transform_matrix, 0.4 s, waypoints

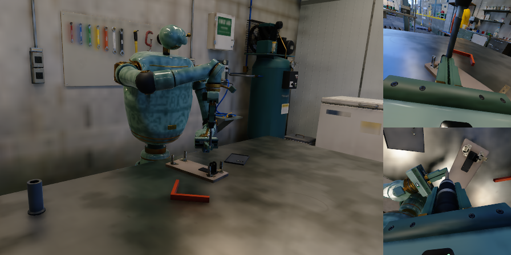R 500 -54 227, -1 0 -100, 71 -71 0, 33. L 493 -48 91, 82 -57 4, -57 -82 0, 2. Base. Camera 1353 -945 447, -72 66 -21, 67 75 4
right matrix: 0.705 0.709 -0.006 0.500 0.709 -0.705 -0.001 -0.054 -0.005 -0.004 -1.000 0.227; gripper: 0.033
left matrix: -0.029 -0.575 0.818 0.493 0.020 -0.818 -0.575 -0.048 0.999 0.000 0.035 0.091; gripper: 0.002
base: 0.000 0.000 0.000

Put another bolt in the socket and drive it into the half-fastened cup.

right matrix: 0.700 0.715 -0.004 0.499 0.715 -0.699 0.013 -0.053 0.007 -0.012 -1.000 0.229; gripper: 0.000
left matrix: -0.023 -0.576 0.817 0.493 0.014 -0.818 -0.575 -0.048 1.000 -0.001 0.027 0.091; gripper: 0.012
base: 0.000 0.001 0.000
